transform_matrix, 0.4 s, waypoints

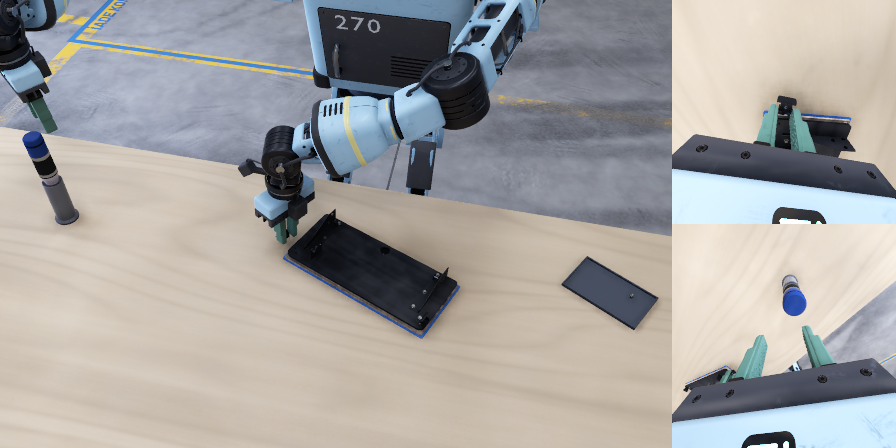R 469 -556 257, -4 7 -100, -62 -78 -3, 50. L 449 -116 38, 0 -2 -100, -86 51 -1, 18. Base. Camera 1260 165 959, -67 -15 -72, -22 97 1
right matrix: 0.781 -0.623 -0.039 0.469 -0.620 -0.781 0.073 -0.556 -0.076 -0.033 -0.997 0.257; gripper: 0.050
left matrix: -0.514 -0.858 -0.002 0.449 -0.857 0.514 -0.019 -0.116 0.018 -0.008 -1.000 0.038; gripper: 0.018
base: 0.000 0.000 0.000

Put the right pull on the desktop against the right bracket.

right matrix: 0.592 -0.800 -0.098 0.449 -0.760 -0.595 0.262 -0.450 -0.268 -0.080 -0.960 0.235
left matrix: -0.246 -0.961 -0.127 0.417 -0.903 0.274 -0.331 -0.071 0.353 0.033 -0.935 0.077; gripper: 0.014
